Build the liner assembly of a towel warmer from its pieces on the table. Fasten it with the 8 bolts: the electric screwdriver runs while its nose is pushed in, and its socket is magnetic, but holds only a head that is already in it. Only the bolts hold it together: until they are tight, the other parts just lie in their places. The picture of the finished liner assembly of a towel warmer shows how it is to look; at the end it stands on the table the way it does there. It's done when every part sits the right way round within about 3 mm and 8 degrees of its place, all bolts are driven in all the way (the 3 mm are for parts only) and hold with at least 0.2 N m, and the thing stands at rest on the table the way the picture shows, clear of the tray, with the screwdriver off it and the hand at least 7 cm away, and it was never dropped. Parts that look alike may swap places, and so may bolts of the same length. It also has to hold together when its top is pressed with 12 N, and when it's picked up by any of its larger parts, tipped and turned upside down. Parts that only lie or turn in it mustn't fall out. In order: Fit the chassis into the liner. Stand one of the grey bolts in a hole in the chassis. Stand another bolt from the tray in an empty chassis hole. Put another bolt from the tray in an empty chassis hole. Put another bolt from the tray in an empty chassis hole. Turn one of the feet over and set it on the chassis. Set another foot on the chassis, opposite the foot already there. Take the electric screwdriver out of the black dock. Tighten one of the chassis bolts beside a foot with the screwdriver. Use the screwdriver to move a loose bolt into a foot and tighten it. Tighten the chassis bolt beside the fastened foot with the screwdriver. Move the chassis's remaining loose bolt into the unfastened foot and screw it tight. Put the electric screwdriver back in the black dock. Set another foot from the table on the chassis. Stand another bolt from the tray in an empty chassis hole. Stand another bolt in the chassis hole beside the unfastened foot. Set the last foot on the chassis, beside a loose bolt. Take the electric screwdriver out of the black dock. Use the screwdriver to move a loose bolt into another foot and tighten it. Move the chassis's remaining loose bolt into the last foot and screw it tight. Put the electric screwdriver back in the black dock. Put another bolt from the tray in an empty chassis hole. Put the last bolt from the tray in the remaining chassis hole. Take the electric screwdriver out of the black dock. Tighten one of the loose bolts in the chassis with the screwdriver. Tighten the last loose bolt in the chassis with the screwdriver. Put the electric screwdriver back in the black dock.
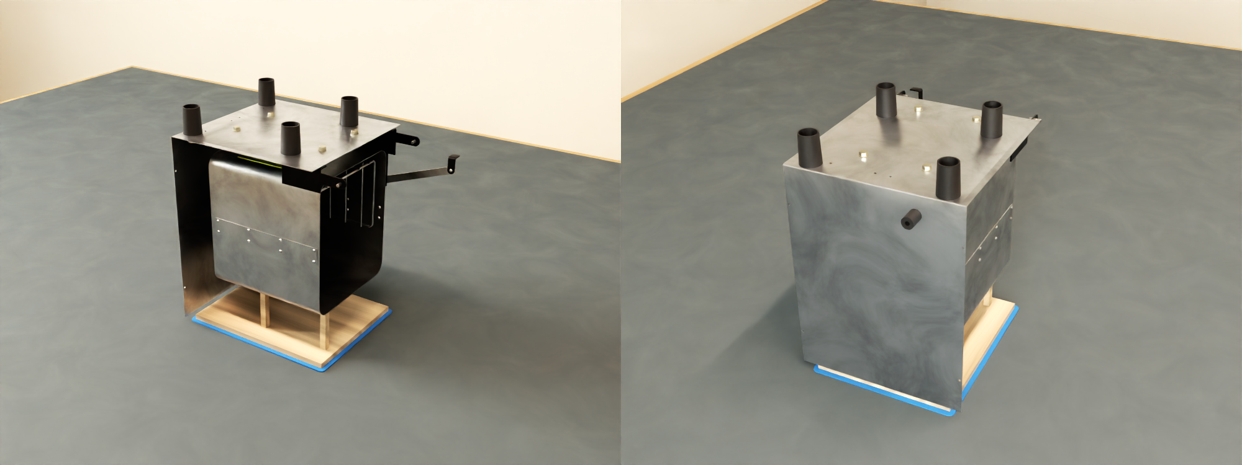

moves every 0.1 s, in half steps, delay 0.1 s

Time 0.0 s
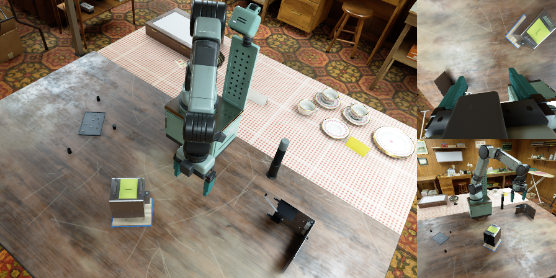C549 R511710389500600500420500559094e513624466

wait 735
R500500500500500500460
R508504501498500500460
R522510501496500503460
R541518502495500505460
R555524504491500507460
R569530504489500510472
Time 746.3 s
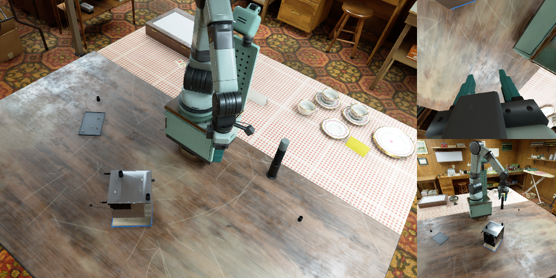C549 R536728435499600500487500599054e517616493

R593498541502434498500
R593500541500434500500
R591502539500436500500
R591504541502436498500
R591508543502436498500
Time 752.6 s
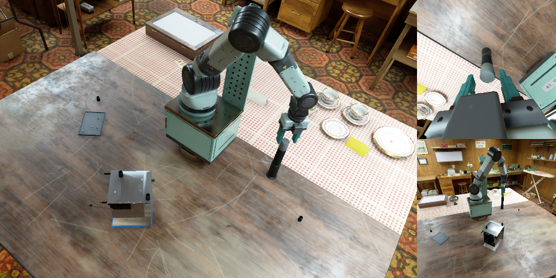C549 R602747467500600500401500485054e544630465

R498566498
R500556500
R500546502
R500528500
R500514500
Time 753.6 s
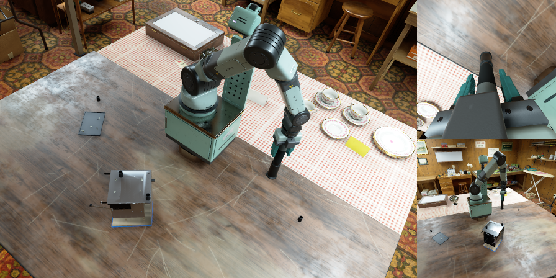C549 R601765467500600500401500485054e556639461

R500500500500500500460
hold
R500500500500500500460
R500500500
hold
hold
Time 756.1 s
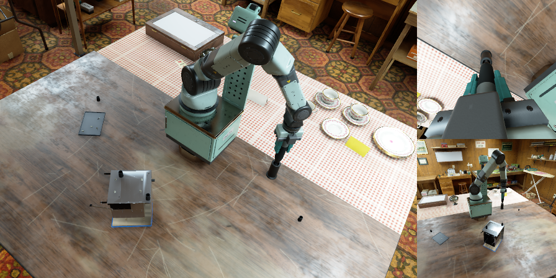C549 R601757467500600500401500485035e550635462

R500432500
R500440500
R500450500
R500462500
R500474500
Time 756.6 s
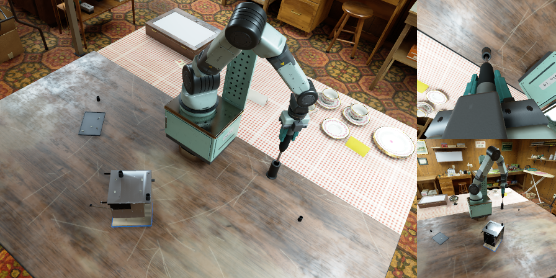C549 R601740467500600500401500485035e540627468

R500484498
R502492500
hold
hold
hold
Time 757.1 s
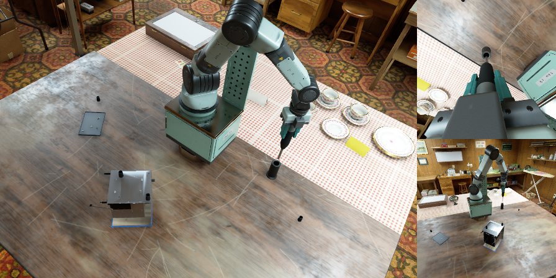C549 R601737467500600500401500485035e538626470

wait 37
R495494491
R487488480
R474482463
R464478451
R454474438e455492499
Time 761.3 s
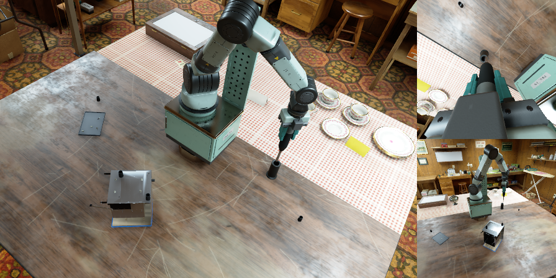C549 R597734461500600500401500485035e535625470

R447470431500502500500
R440468426
R437468431
R433472433
R428472436500502502500
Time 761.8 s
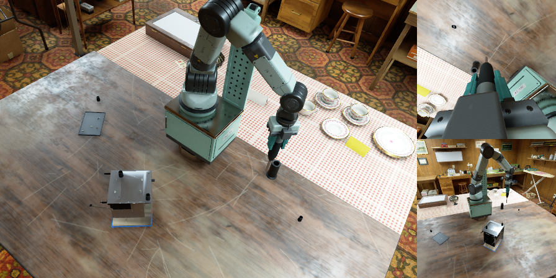C549 R582727442501600500401501486035e522622472

R427474442
R421472443
R418474450498502500500
R416476456
R413478461500502500500
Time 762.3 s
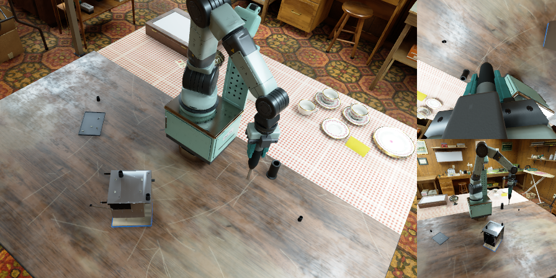C549 R561720427500600500401500488035e513620477

R412480465
R406480468500502502500e476496518
R409482471
R405482474
R403482476
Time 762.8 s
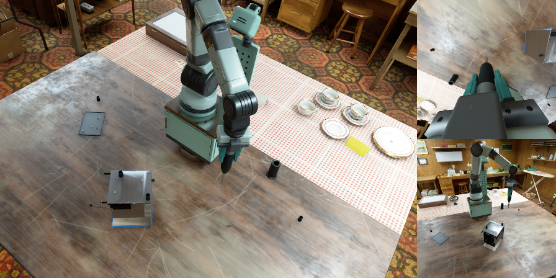C549 R536715417500600500401500489035e507618483

R401484476
R402486480
R404486482
R404488482
R403488484500498500500
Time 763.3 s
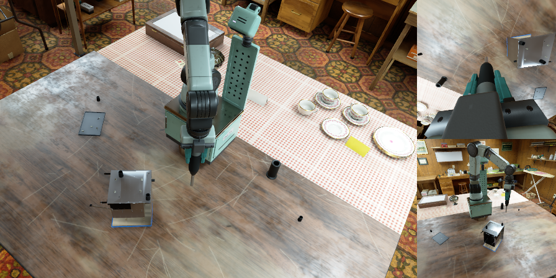C549 R509711411500600500401500489035e502619485

R405490488
R403490490500498500500
R406492492
R412492491498498500500
R424494493
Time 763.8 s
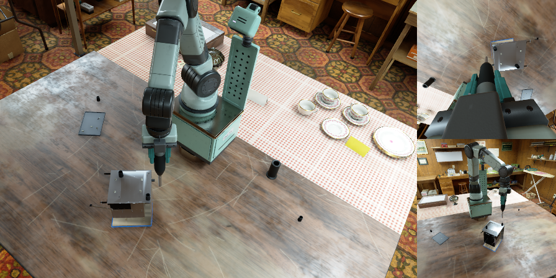C549 R483709407501600500401501487035e492621483

R441494495500498502500
R453494495e471510496
R469496497
R482496499
hold
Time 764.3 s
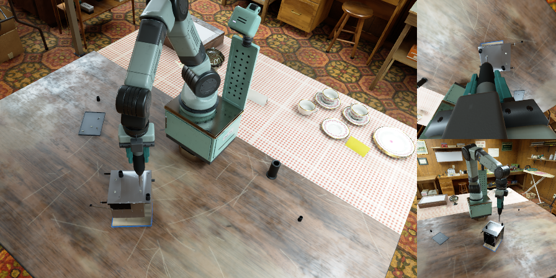C549 R470708406500600500401500486035e485624482

R498498500
hold
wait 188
R500504502
R499514506
R498524510
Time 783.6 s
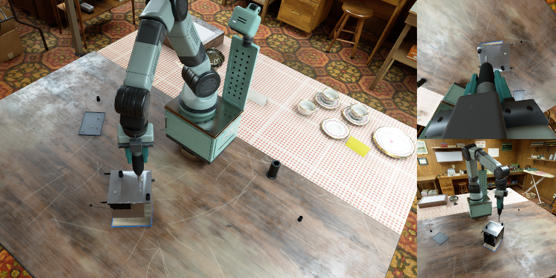C549 R469709406500600500401500486035e484624482

R498530510
R499530506
R500526502
R502518502
R500508500
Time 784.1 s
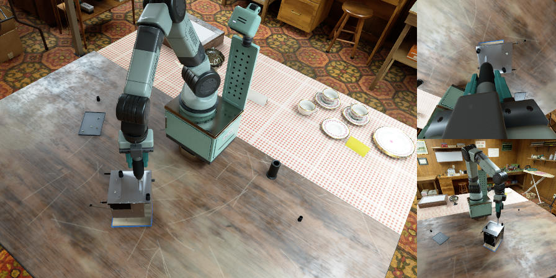C549 R469718408500600500401500486035e483625481

R500502500
hold
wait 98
R500500500
R500502500
R500502500
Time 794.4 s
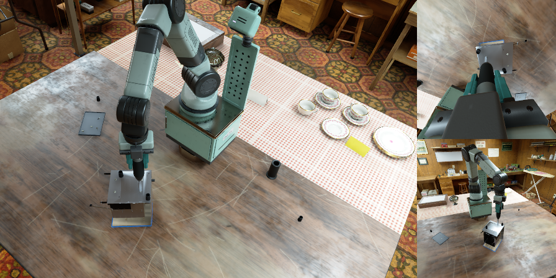C549 R469719408500600500401500486035e482625481

hold
R500500500
R500500500
R500500500
hold
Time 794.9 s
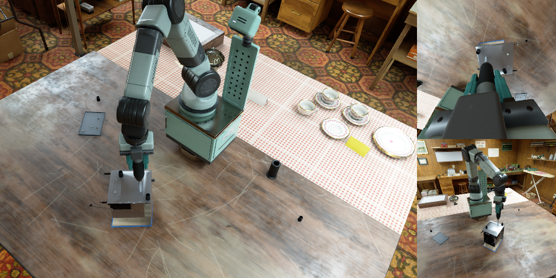C549 R469720408500600500401500486035e482625480

R500500500
hold
R500500500
hold
R500502500
hold
hold
hold
R500504500
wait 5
R500504500
hold
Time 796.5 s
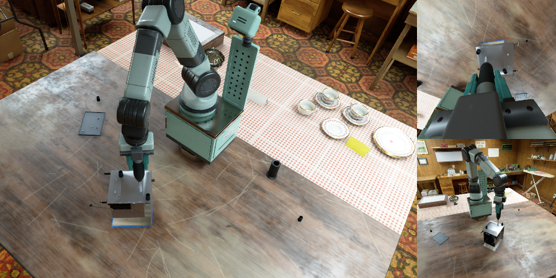C549 R469720408500600500401500486035e482625480

hold
hold
hold
hold
R500504502
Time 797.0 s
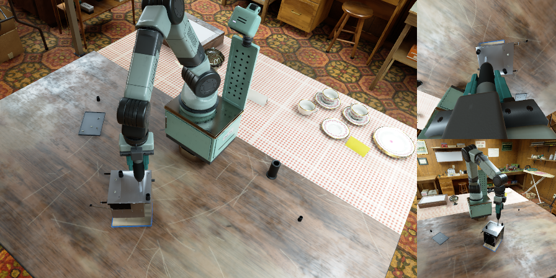C549 R469720408500600500401500486035e482625480

hold
R500504500
hold
hold
hold
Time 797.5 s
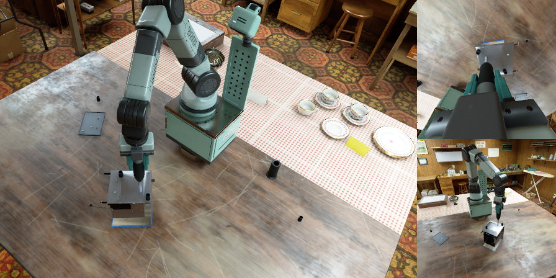C549 R469720408500600500401500486035e482625480

hold
R500504500
hold
hold
R500504500
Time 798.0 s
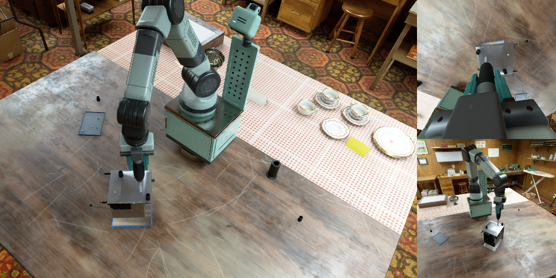C549 R469720408500600500401500486035e482625480

hold
hold
R502504500
hold
R500504500
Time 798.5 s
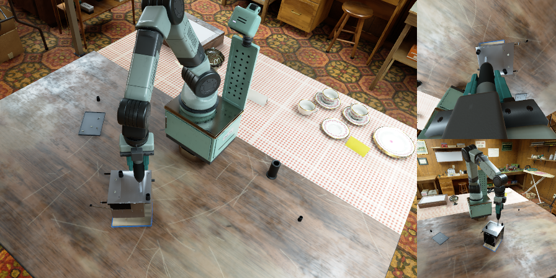C549 R469721408499600500401499486035e482625480

hold
R500504500
hold
hold
R500504500
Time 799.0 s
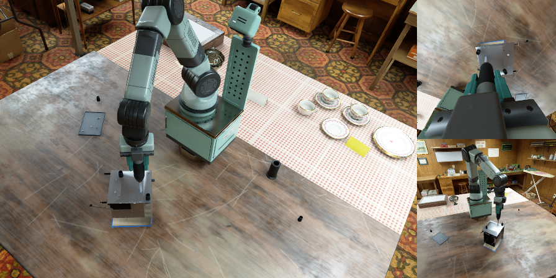C549 R469721408500600500401500486035e482626480

hold
R500504500
hold
hold
R500504500
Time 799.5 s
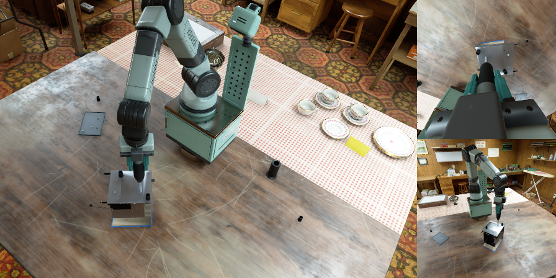C549 R469721408500600500401500486035e482626480

hold
hold
hold
hold
R500504500500500500500
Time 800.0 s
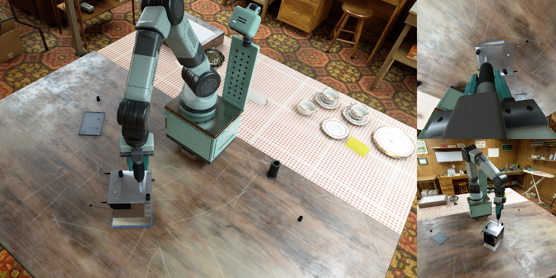C549 R469721408500600500401500486035e481626480

hold
hold
hold
hold
hold
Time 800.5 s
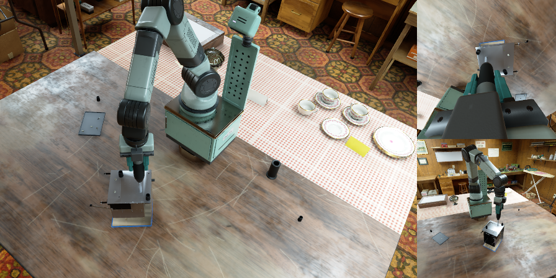C549 R469721408500600500401500485035e481626479

hold
hold
hold
R500502502
R502496502
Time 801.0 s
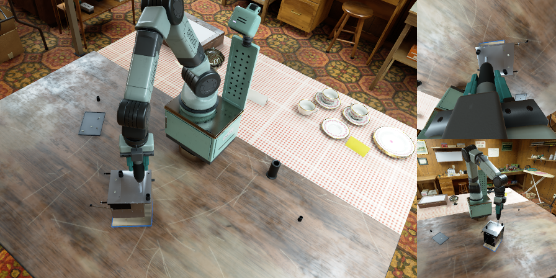C549 R469721408500600500401500485035e481626479

R502488500
R500480500
R500466500
R500456500
R500454500
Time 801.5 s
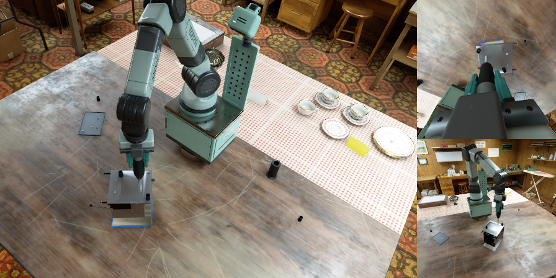C549 R469716408500600500401500485035e483625481

R500458498
R500468498
R500478500
R500488502
R500494500
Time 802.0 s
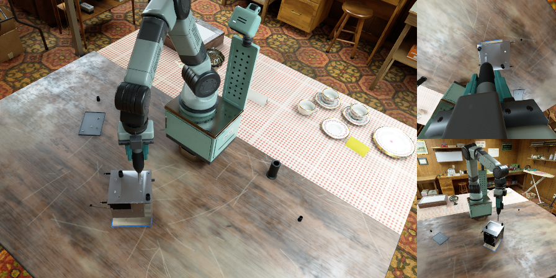C549 R469708408500600500401500485035e486623483

hold
hold
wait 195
R499498508500498500500
R499500518500494500500
R498500529500490500500
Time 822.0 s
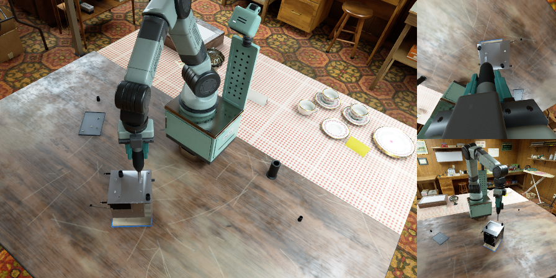C549 R469707409500600500401500484035e487622484

R499502535500488500500
R499502535500488500500
R498502529500490500500
R499500520500494500500
R500498512500496500500
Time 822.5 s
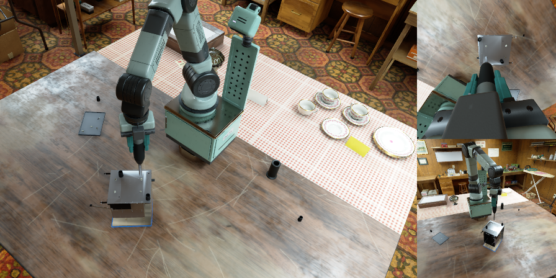C549 R468709418500600500403500474035e492619490

hold
hold
R500498500
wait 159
R503502504498500500500
R507508509497500505500
R513516518493500509500
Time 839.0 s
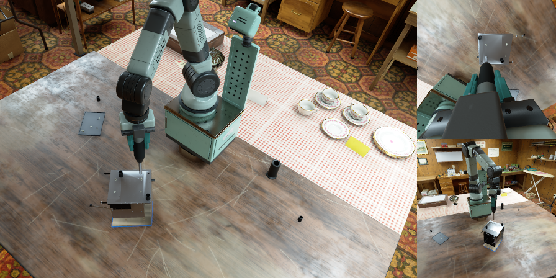C549 R469709419500600499404499473035e492619491

R518524524490500512500
R513528522490500512500
R506530513
R501524504498500502500
R500514500
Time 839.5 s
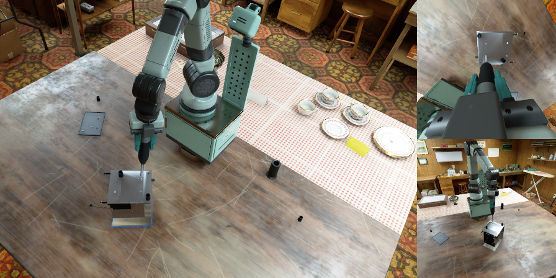C549 R472716424491599492404489474035e501617494

R500506500
hold
hold
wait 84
R500498498
R500498498500502500500
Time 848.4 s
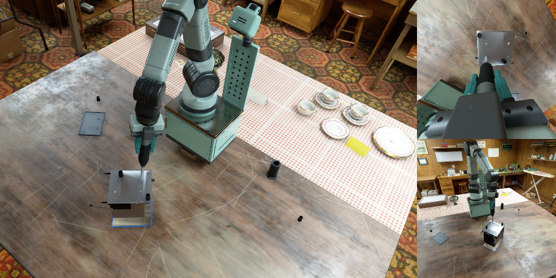C549 R472719423491599492404489474035e500617494

hold
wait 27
R500500500
R500502500
R500502500
R498502498
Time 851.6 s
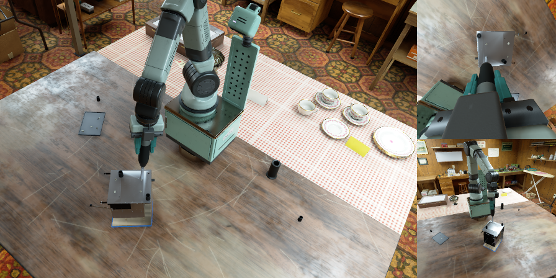C549 R472719423491599492404489474035e499617493

R498502500
R500502500
hold
hold
hold
